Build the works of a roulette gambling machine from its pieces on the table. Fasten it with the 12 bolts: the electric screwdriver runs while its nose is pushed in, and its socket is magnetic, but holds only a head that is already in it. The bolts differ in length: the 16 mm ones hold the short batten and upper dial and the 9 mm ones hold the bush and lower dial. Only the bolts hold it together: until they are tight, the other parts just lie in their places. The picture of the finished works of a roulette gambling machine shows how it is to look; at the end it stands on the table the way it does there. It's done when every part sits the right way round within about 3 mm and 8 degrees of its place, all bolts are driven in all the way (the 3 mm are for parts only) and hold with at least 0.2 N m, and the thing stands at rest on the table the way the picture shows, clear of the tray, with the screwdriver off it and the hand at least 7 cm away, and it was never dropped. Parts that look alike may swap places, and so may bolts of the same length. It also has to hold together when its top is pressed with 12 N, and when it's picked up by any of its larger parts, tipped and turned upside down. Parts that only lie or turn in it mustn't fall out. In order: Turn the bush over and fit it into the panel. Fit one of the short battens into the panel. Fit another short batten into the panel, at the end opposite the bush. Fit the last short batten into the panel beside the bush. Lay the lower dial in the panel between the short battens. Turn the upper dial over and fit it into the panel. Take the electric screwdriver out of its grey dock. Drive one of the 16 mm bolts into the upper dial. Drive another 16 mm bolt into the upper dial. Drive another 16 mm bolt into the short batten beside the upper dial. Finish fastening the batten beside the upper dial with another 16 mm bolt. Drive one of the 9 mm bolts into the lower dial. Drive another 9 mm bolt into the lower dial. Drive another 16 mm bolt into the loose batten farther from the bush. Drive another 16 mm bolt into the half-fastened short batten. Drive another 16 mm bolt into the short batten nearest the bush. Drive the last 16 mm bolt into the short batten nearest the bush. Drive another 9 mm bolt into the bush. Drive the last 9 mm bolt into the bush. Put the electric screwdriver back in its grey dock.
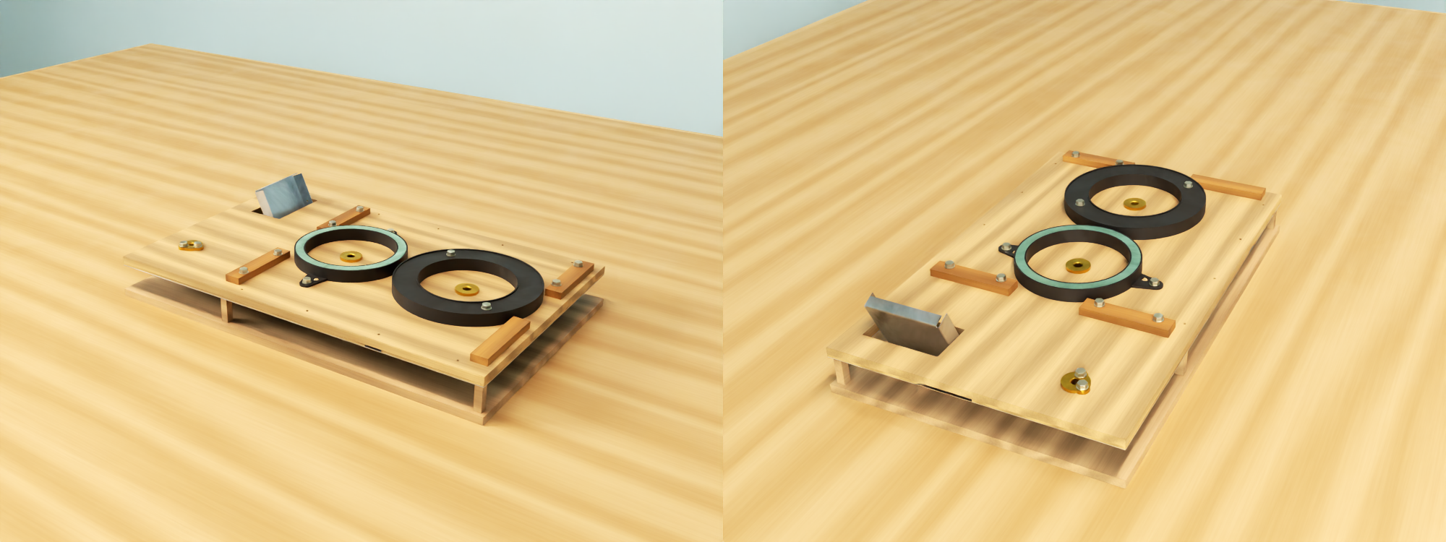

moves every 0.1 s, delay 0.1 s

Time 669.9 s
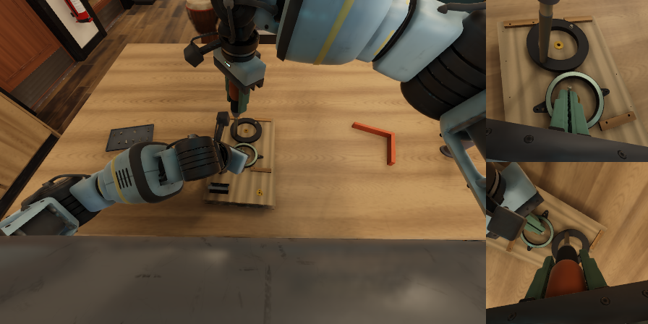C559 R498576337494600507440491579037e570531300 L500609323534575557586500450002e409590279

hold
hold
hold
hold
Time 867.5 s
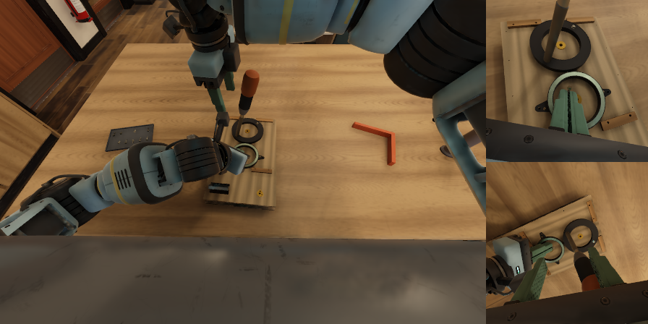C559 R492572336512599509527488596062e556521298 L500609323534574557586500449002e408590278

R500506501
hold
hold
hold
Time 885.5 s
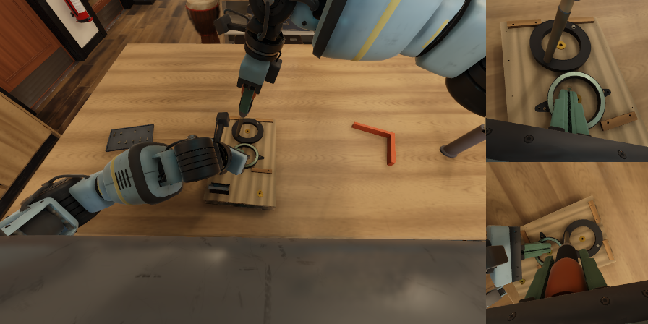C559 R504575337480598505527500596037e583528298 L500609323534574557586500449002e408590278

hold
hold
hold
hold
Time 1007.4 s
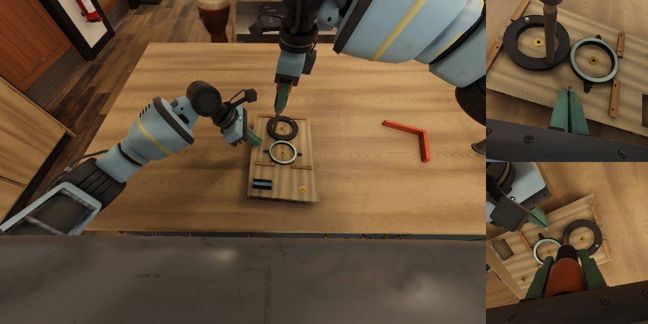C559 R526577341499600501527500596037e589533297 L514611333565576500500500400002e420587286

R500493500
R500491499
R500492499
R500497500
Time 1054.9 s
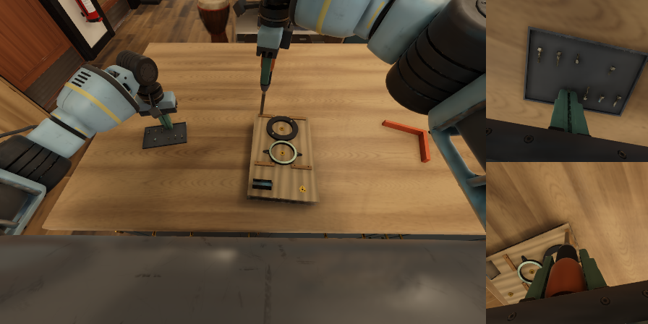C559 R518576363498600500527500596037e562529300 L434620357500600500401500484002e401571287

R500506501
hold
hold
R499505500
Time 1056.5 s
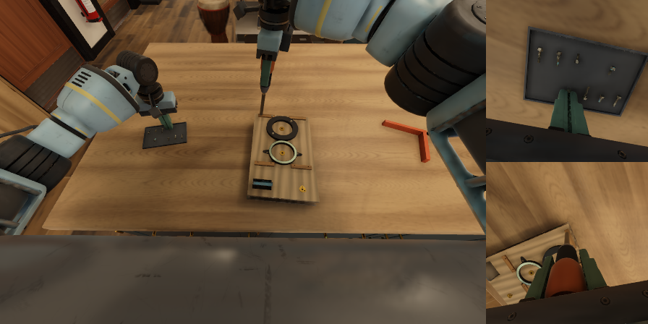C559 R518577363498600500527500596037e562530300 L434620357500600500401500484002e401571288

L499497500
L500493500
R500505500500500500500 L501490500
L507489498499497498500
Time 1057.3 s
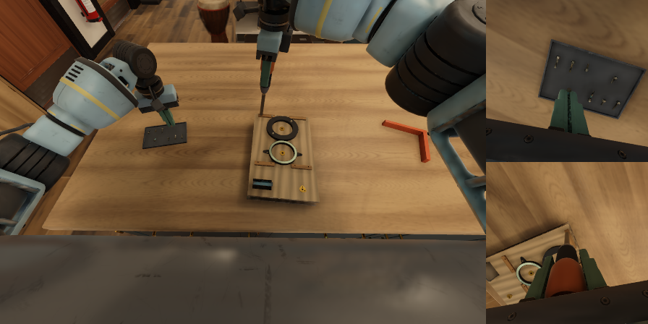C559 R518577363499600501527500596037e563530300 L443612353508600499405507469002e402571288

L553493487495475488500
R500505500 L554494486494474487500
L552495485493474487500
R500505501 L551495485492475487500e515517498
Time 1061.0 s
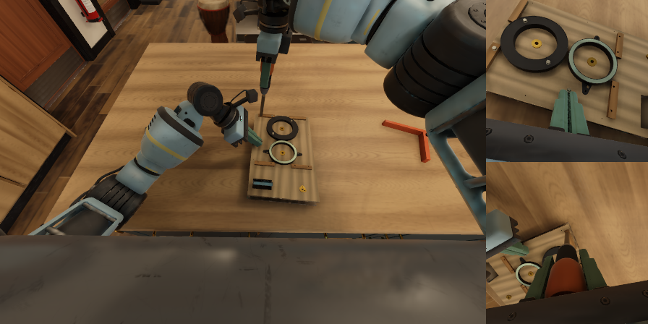C559 R518578363499600501527500596037e562530300 L514611332565576499499500400002e430596281

R500491501
R500490501
hold
hold
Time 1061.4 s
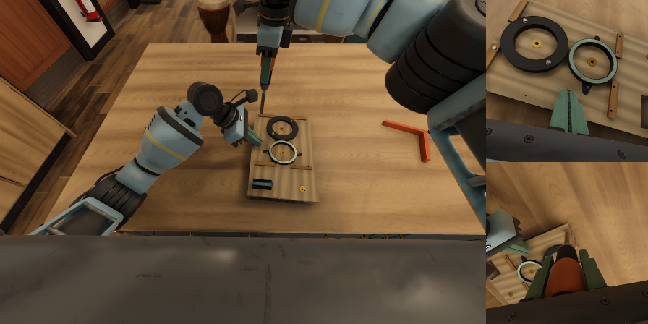C559 R518575363499600501527500596037e562529300 L514610332565576499499500400002e430596280

hold
hold
hold
hold
hold
hold
hold
hold
R500499500
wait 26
R500498500 L499503500
R500495500 L499500500
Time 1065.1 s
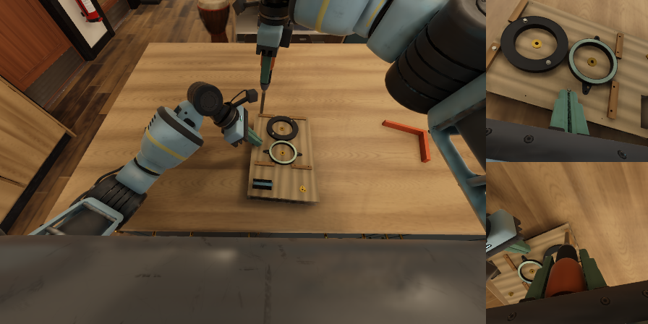C559 R518574363499600500527500596037e562529300 L514611332565576499499499400002e430596280

R498489497 L499496500
R493482491 L499493500
R488475485 L499490500500501498500
R484470477 L496487501499504494500
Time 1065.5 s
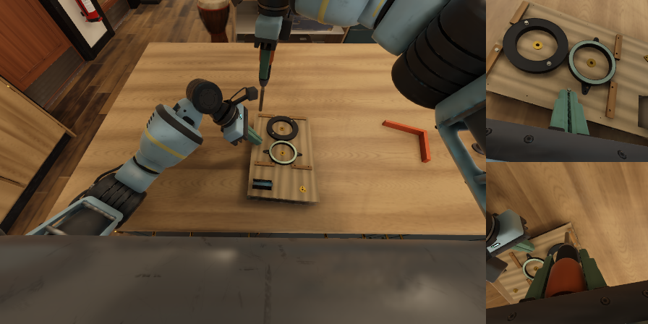C559 R515567359499600501527500596037e562525299 L514608332565576498498499400002e429595281

R480469470 L491484502497507489500
R478468466 L487482503495510483500
R478469465 L484482503495512477500
R478473466 L481482503494514473500
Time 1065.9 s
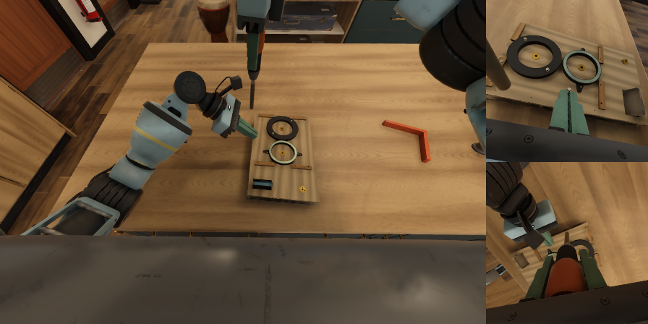C559 R505554345499600501527499596037e564517297 L509600333581557484483496401002e427596280

R479480471 L481484502494514473500
R484489480 L483486503495512476500
R490497488 L485489503496509480500
R496502494 L490492502498506486500
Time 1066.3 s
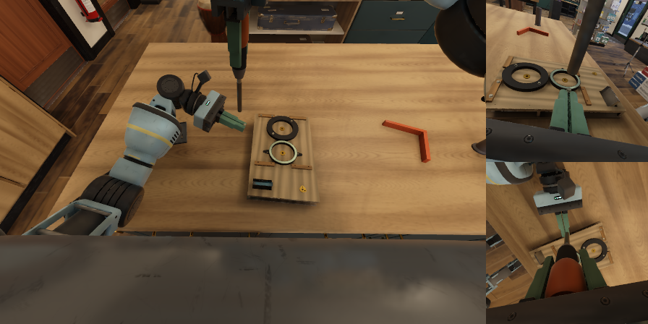C559 R498549336499600501527500596037e563514296 L501594335591520464464499407002e429595281

R499503498 L494495501499504492500
R500502500
hold
L500500500500500500500
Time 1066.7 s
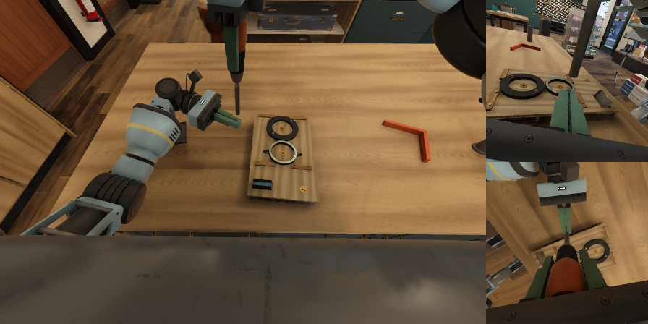C559 R498550336499600500527500596037e563514296 L499592335591515462461500408002e430594282

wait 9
L500498500
L500495500
L500493501
L499493501
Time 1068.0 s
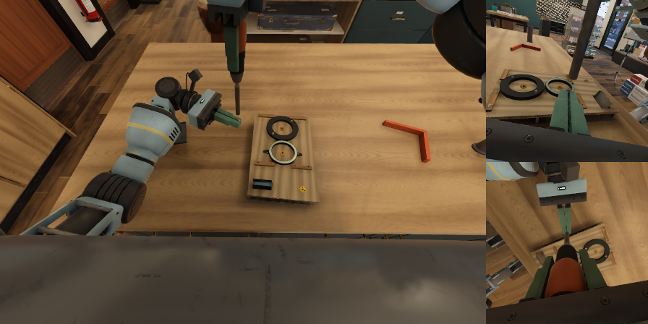C559 R498550336499600500527500596037e563514296 L499591335591515462461500408002e430594282

L499494500
L498494500
L498495500
L499496500
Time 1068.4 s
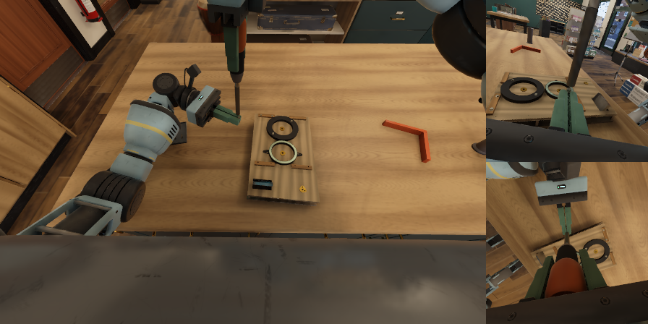C559 R498550336499600500527500596037e563514297 L499588335591515462461500408002e430593283

hold
hold
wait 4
L500499500
L500497500
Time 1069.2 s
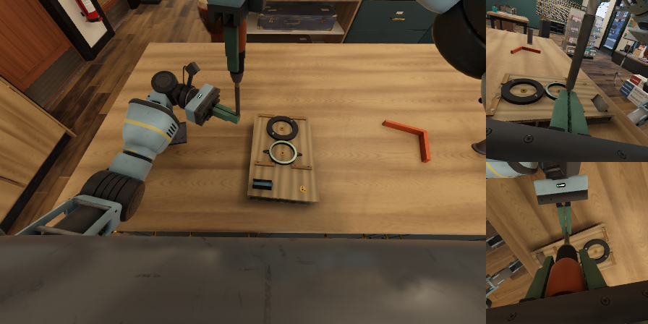C559 R498550336499600500527500596037e563514297 L499588335591515462461500408002e430593283

L500495500
L499494501
L499493501
L500492501
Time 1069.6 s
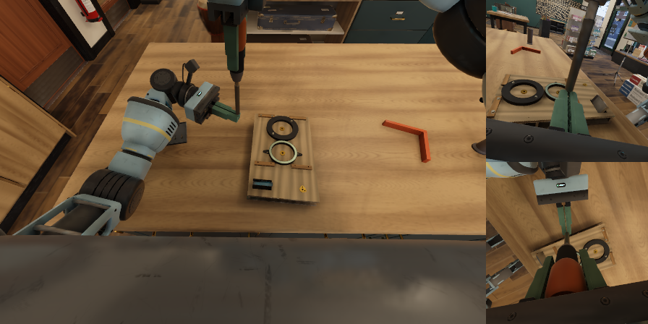C559 R498549336498600501527500596037e563514296 L498586335591516462461500408002e430593283

L500493500
hold
L501500500
L501503500
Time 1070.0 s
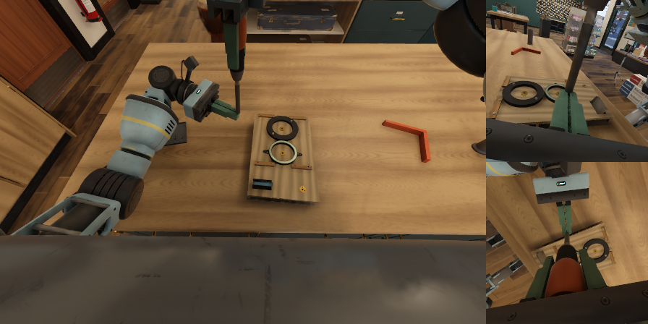C559 R498549336499600500527500596037e563514296 L498585336591516462462500408001e429592283

L501503500
L500502499
hold
hold
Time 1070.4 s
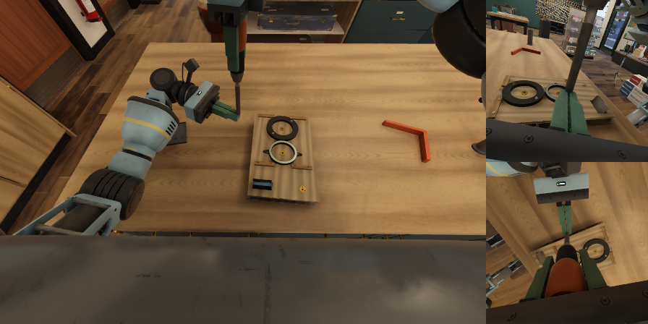C559 R498550335499600500527500596037e563514296 L499586335591515462461500408001e430593283

hold
hold
L500500500500500500514
L500500500500500500510
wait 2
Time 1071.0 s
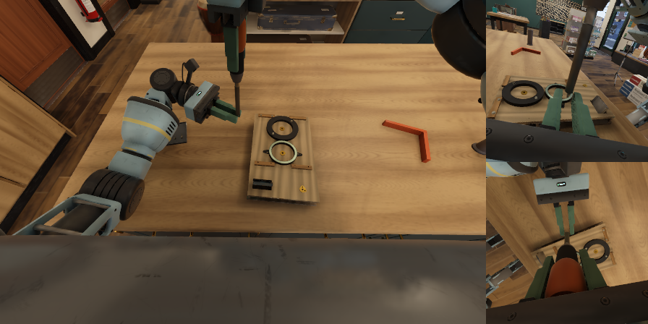C559 R498550336499600500527500596037e563515297 L499586335591515462461500408011e430593283

hold
R500496500 L497500501
R500494500 L493500502
R501493499 L490500503
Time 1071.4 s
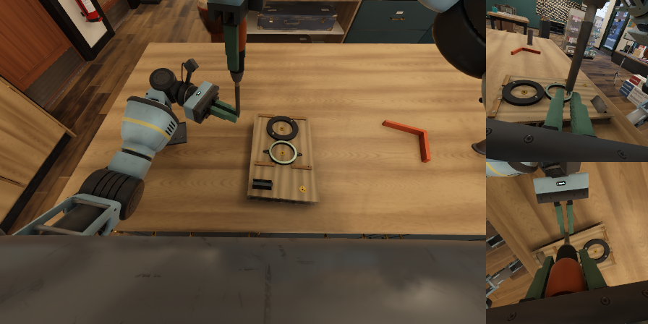C559 R498549336499600500527500596037e562514296 L497586336591515462461500408011e429592283

R502494499 L489500504502500501500
R506497498e507495498 L481503506507501505500
R510502496 L470508508513503509500
R513507494e520499499 L461513510519505513500e472480508
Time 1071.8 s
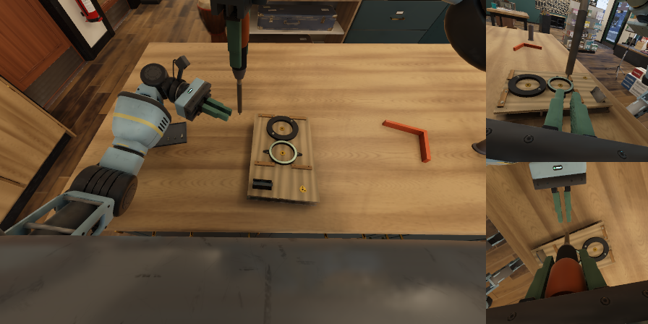C559 R501548335499600501527500596037e566513296 L488588338589526462459507409011e424589285

R516512492 L455517511525507517500e466475507
R519516490 L450519512528510520500e463471506
R519519489 L449519512528512521500
R519520490 L447519514527514522500e474476501
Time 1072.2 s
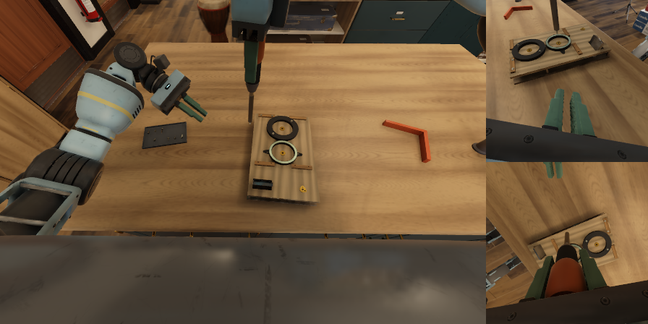C559 R509556330498600501527500596037e577515296 L464597344568567471439529426011e410578288

R518520490 L446519515526516523500
R517519491 L445519515524518524500
R516519492 L444520514522519525500
R513516494 L444519513519519525500
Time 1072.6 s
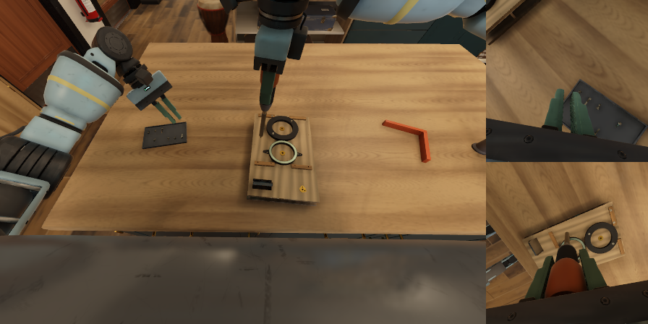C559 R516565327499600501527500596037e587520295 L443604350536592484415525453011e400570287

R511514495 L447517513516519524500
R509511496 L457516511513516520500
R506509497 L470516507509512515500
R503506498 L483516504505507510500
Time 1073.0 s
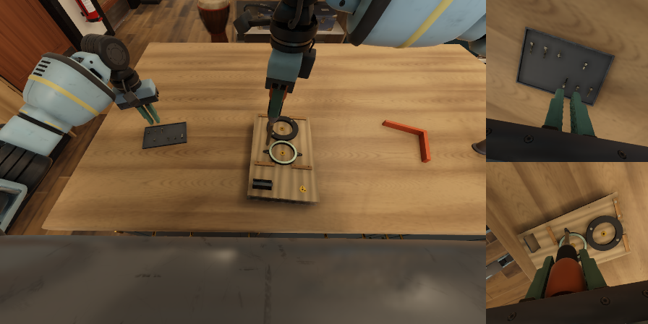C559 R520571325499600500527500596037e591523294 L423613355502600499402502480011e394568284

R501503499 L493515502502503505500
L499512500
R500500500500500501500 L501508500
L502503500
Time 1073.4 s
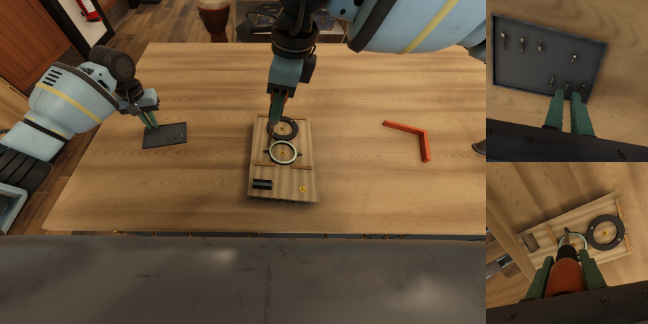C559 R520571325498600500527500596037e592524294 L422617355500600500402500481011e395570284

R500499500
L500500500
hold
hold
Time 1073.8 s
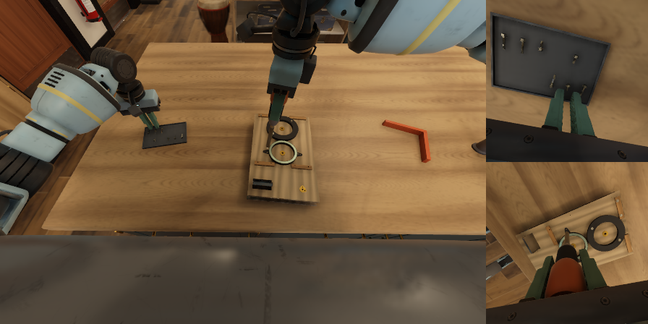C559 R520571325498600500527500596037e592524294 L422617355500600500402500481011e395570284

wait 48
R499502501 L502501498
R498504501 L502502497500501500500
R497506500
R497506499
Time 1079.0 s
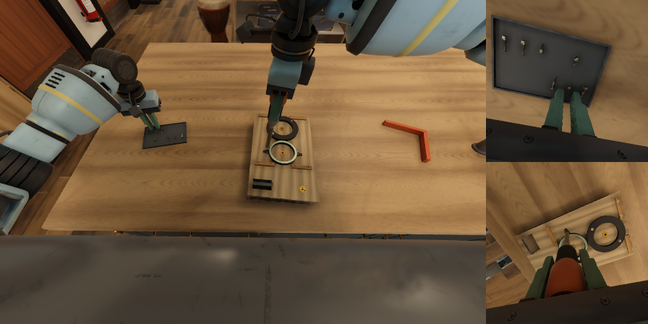C559 R519573325498600500527500596037e591525295 L423618354500600500402500482011e394570283

R497505499
R498504500
hold
hold
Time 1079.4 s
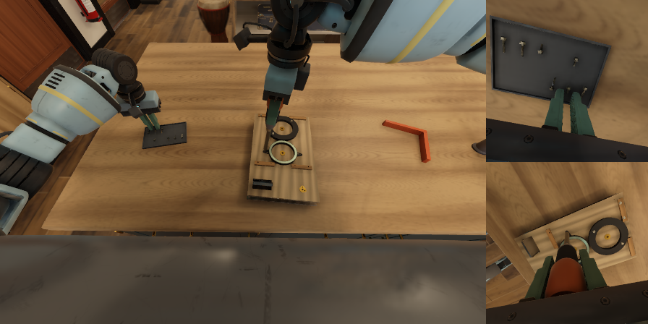C559 R519575325498600500527500596037e591526295 L423618354500600500402500482011e394570283

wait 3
L501500500
L501502500e498498500
L501503500
L501502500
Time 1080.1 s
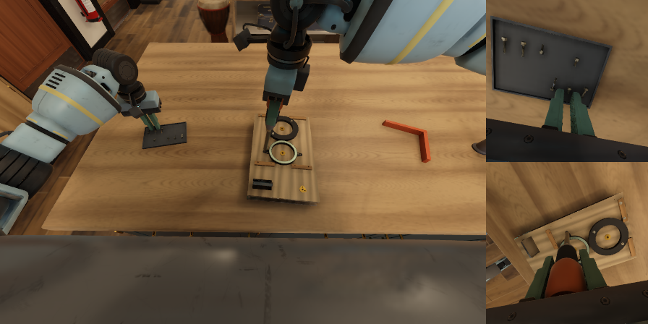C559 R519575325498600500527500596037e591526295 L423618354500600500402500482011e394570283

L501502500500500500489
hold
L500501500
hold
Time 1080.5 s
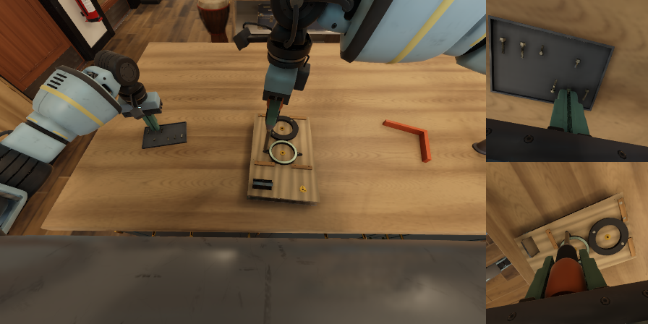C559 R519575325498600500527500596037e591526295 L423619354500600499402500482002e394570283

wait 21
R500500499
R500501499
R500503499
R500504499
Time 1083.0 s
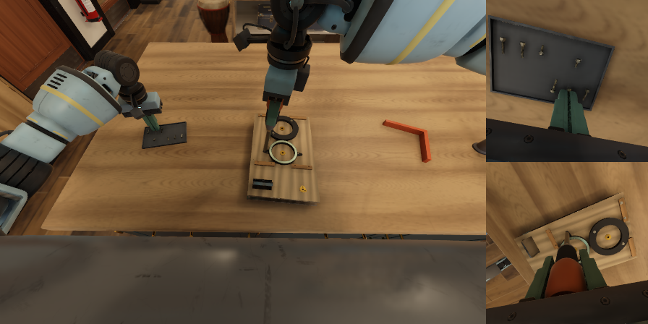C559 R519576325498600500527500596037e591526295 L423619354500600499402500482002e394570283

hold
R500500500
hold
hold
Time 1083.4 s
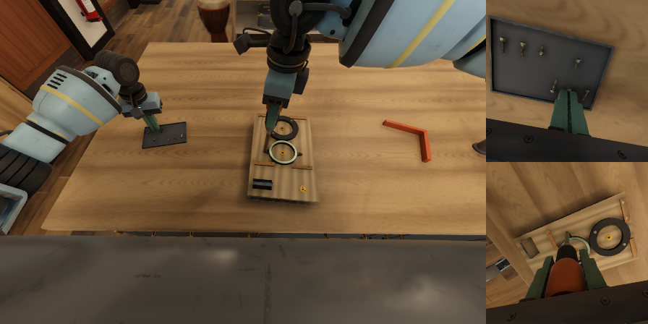C559 R519577325498600500527500596037e591527295 L423619354500600499402500482002e394570283

hold
R500500500
R500503500
R500505500
R500506500
hold
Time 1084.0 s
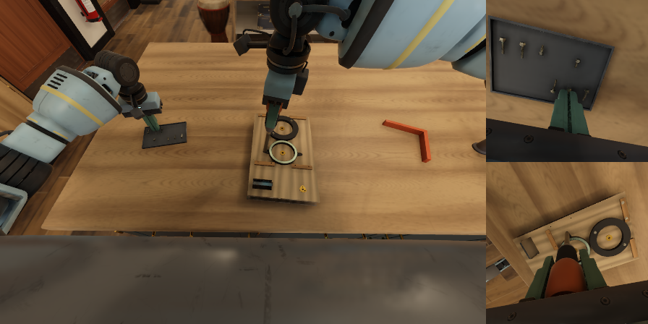C559 R519577325498600501527500596037e591527295 L423619354500600500402500482002e394570283

hold
hold
R500504500
R500505500
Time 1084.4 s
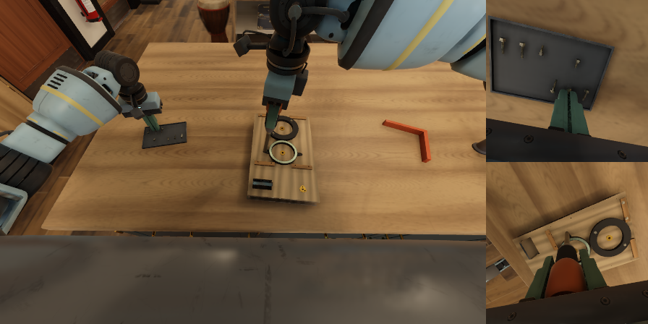C559 R519578325498600501527500596037e591527295 L423619354500600500402500482002e394570284

hold
hold
hold
hold
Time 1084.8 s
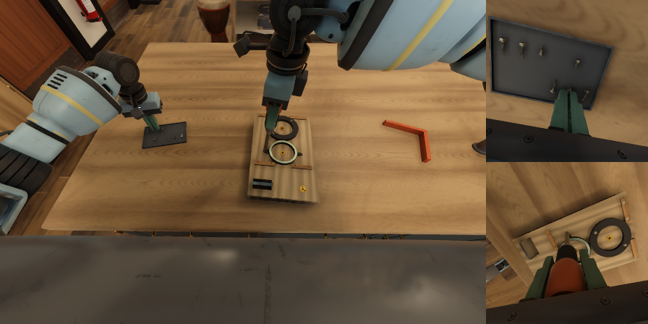C559 R519578325498600501527500596037e591527295 L423619354500600500402500482002e394570283

hold
hold
Re500517502
hold
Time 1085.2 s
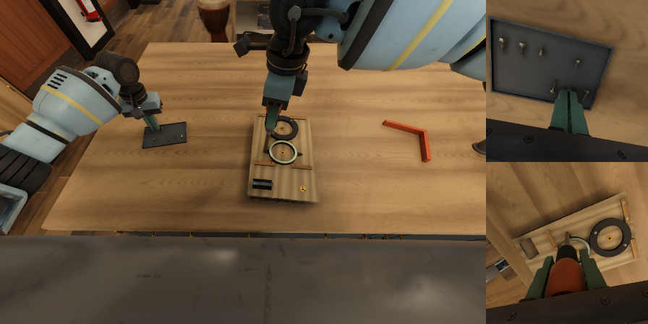C559 R519578325498600501527500596037e591530296 L423619354500600500402500482002e394570283

R500505500
L500497500
L500493500
R500504500 L501491500501499499500
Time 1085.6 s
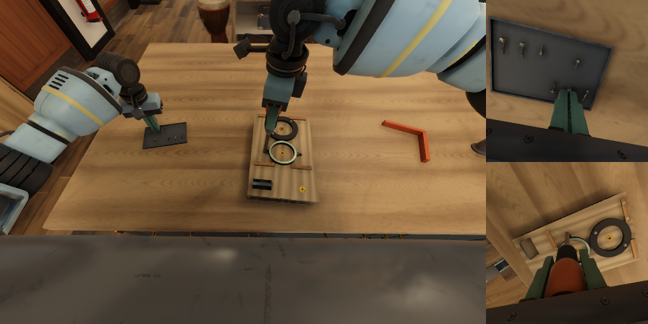C559 R519579325498600501527500596037e591532296 L423618355500600500402500482002e394570284

R500505500 L503491499500498499500
L510490497499495498500
L521488496499492496500
L534490495499486493500
